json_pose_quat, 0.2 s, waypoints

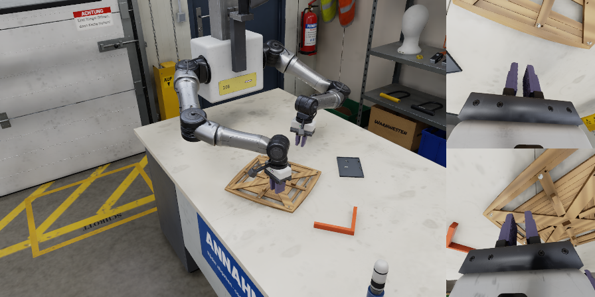R 635 -174 65, -1 0 -100, -100 -1 1, 18. L 456 84 90, -3 -10 -100, -83 -55 8, 14. Base. Camera 1524 -851 896, -77 40 -51, 49 87 -6
{"right": {"position": [0.635, -0.174, 0.065], "rotation": [0.004, 0.709, -0.705, -0.004], "gripper": 0.018}, "left": {"position": [0.456, 0.084, 0.090], "rotation": [0.049, 0.879, -0.474, 0.011], "gripper": 0.014}, "base": [0.000, 0.000, 0.000]}

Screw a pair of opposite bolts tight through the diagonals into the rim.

{"right": {"position": [0.679, -0.172, 0.063], "rotation": [-0.001, 0.739, -0.674, -0.001], "gripper": 0.014}, "left": {"position": [0.427, 0.043, 0.082], "rotation": [0.038, 0.918, -0.395, 0.002]}}
